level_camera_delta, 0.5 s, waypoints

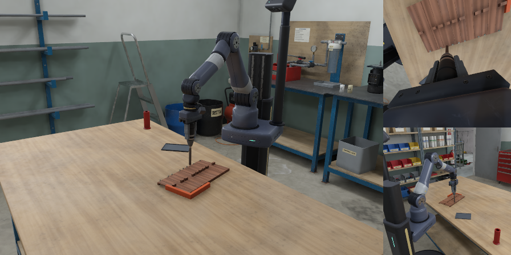R -4 498 1468, -1 100 0, -61 -1 -79, 36. Base. Camera 660, 0 30 95, 100 0 0

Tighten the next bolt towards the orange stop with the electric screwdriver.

R500507499501500500465 B500500500
